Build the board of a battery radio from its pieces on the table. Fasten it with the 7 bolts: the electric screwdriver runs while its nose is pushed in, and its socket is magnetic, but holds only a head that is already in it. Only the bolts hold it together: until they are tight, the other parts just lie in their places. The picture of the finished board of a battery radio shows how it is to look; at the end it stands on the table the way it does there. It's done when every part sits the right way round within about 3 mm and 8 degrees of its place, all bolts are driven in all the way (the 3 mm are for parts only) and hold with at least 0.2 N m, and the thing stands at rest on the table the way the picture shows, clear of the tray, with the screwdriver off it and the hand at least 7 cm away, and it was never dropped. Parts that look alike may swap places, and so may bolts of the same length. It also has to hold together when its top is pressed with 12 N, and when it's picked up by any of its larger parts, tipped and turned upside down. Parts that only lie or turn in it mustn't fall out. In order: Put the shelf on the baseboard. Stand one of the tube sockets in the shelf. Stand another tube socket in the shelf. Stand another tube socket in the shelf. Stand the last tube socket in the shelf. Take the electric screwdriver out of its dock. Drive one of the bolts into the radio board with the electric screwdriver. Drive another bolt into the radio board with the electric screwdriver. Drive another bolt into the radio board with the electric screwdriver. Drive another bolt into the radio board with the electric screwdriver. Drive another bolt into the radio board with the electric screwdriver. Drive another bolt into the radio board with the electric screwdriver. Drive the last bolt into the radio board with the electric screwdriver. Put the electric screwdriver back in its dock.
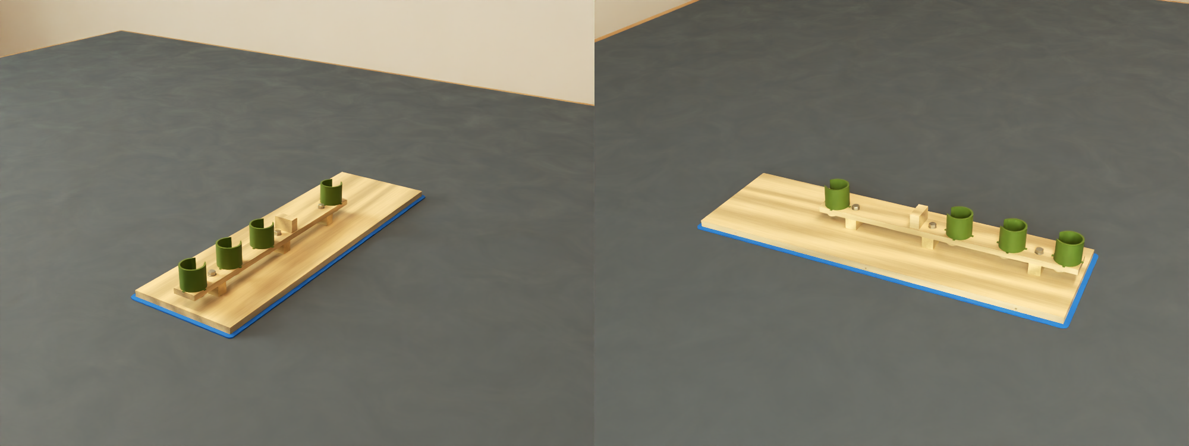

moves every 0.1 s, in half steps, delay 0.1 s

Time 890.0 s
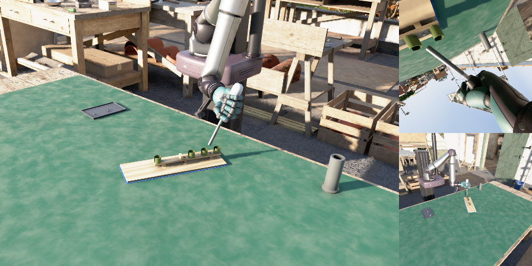C526 R522605498471475408587534464000t535565602i520539567m506537567r491532564l478531561e534520567

R508496512
hold
Rm499508489
hold
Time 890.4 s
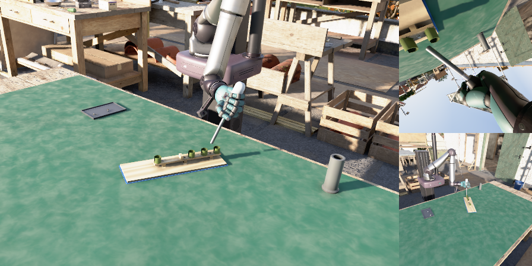C526 R524604500471475408587534464000t535565602i520539567m505537567r491532564l478531561e535519568

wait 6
Rm500508489
hold
hold
hold
hold
hold
Rl500508488
hold
Rm501508489
hold
hold
hold
hold
hold
Rm500508489r499510491
Ri502507489
hold
hold
Rt499502499l501509488
Rm499508490
Ri501508489
hold
Rr499510492
hold
hold
hold
Rl501509489
hold
hold
Ri501508490m500508489
hold
hold
hold
Rl500508488
hold
hold
Ri500508489
hold
Rm501508490
hold
hold
Ri501507489
hold
hold
Rm500508489
hold
Ri501507489
hold
hold
Rm499508489
hold
hold
Ri502508489
hold
hold
Rl501509488
Rm500508489
hold
hold
hold
Ri501508490
hold
hold
hold
hold
hold
Rm501508489
hold
hold
hold
hold
Ri500507489
Rm500508489
hold
hold
Rm499508489
Rt500502499
hold
Ri501507489
hold
hold
hold
Rl500508489
Rm500508489
Rt499502498
hold
Ri502507489
Rt499502499
hold
hold
hold
Rm501508489
R497492504i501508490
R493478504501502497500
R481468507501508497500
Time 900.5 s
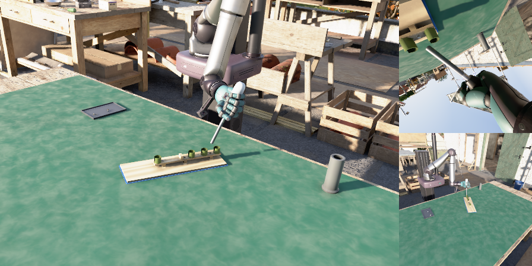C526 R524604500471475408587534464000t535565602i521539567m506537567r491532564l478531561e535519568

R458462515502520495500
R433466523502530495500
R410472531503540494500m500508489
R396478538503546492500l501509488
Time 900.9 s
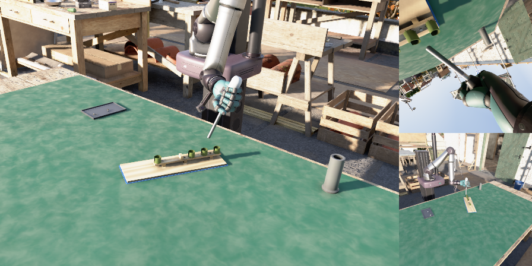C526 R519600501464476410584533457000t535565601i520539567m506537567r491532564l478531561e533514571

R390484543503550492500i500508489
R388490549502552490500
R388492553502552490500m499508490
R386494554501552488500
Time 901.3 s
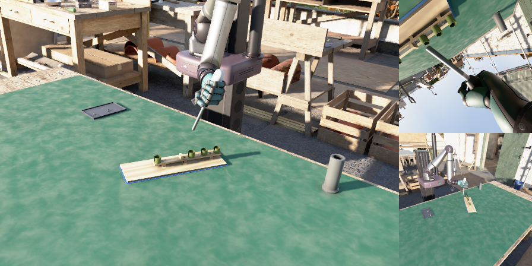C526 R502597508442479421573530438000t535565601i520539567m506537567r491532564l478531561e529510574

R384496555499552489500
R384498555499552489500
R384500560497552490500i501507489
R386502563497552490500t499502500
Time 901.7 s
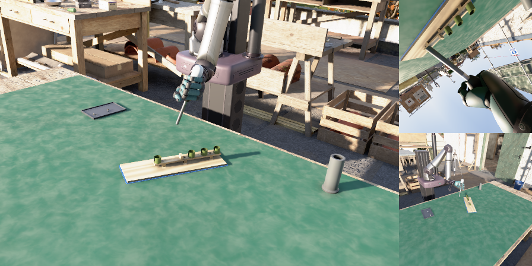C526 R483597516422482440555527421000t535565601i520539567m505537567r491532564l478531561e526509574

R386504568497552490500
R387504569497552490500m500508489
R387504569495552491500
R390504570495552491500t498503498i502507489
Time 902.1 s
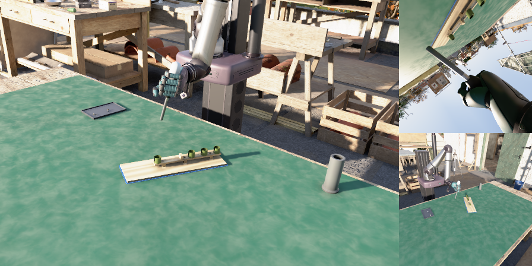C526 R465598527408485463533523408000t535565603i520539567m505537567r491532564l478531561e522509573

R394502573495552491500
R397502576494550492500
R399506579494550492500t499503498
R400508581492550493500
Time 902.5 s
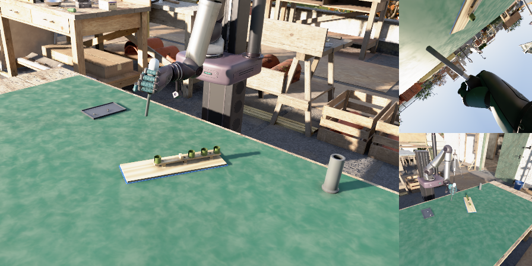C526 R448599538401489490508520402000t535565603i520539567m505537567r491532564l478531561e517510572

R399510579492552493500
R402510580492552493500
R404512581493552495500
R408512583493550495500i501508490
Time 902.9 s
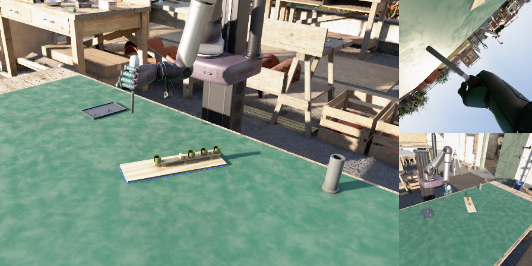C526 R433600551402492517482516403000t535565602i520539567m505537567r491532564l478531561e511511570

R410512583491550496500t499503497
R413512583491550496500
R414516583489550497500m501508489
R417518583489552497500
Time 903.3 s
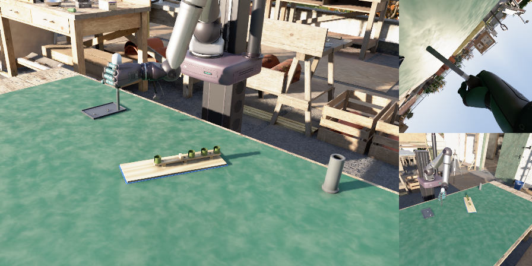C526 R419603565410495543457513411000t535566601i520539567m505537567r491532564l478531561e504514568

R419520582489552497500r498510491
R423522582490550498500t499502499
R429522577490548498500
R439524570491542500500
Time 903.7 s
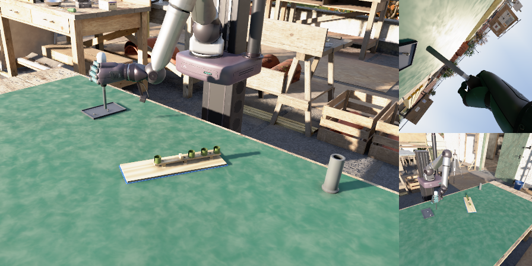C526 R407606578425498566434509425000t535566601i520539567m506537567r490532563l478531561e495518566

R449528558491536500500m500508490
R461530547493528499500r499510492
R474532532496520500500t499502499l500508489
R484528517i500507489
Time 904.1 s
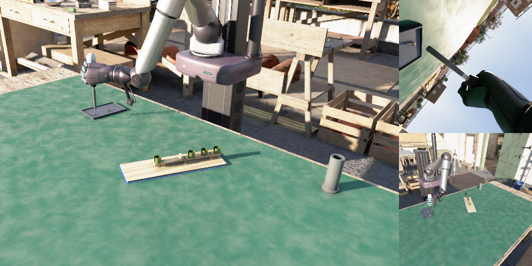C526 R399610588440501580420506440000t535566601i520539567m506537567r490532563l478531561e487524564

R493520508m499508489
R497510504497502499500
Rt499502499
hold
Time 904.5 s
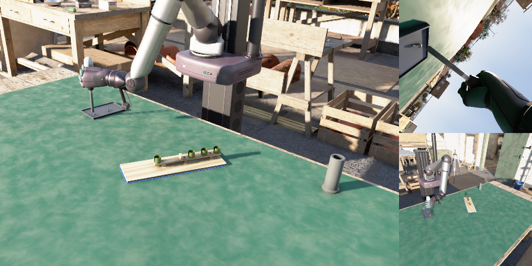C526 R397614591444501583417505444000t535566602i520539567m505537567r490532563l478531561e484528563

R501498502497500499500r500510492
Ri501507489
hold
R501498502497500499500
hold
Rm500508490l501508488
hold
Ri502507489
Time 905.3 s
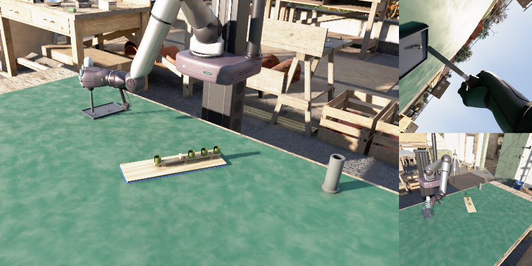C526 R397614590444502583417505444000t535565602i520539567m505537567r491532564l478531560e484527563

hold
hold
Rr499510492
Rt499502499m501508490
hold
hold
Ri501508490
hold
Rl501509489
Rm499508489
Rr498510492
hold
hold
Ri500508489
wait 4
Ri501507489r500510491
Rl500508488
hold
R500500504
R503502510497500499500m500508490r499510492
R504504516i502508489
R503508514
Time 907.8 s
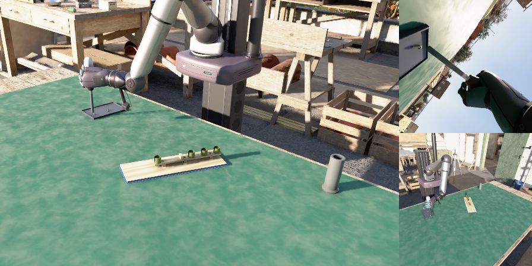C526 R397615591444502583417505444000t535565602i520539567m505537567r491532563l478531560e484527563

R503510510497500499500
R501510506
R501508502
R501506502
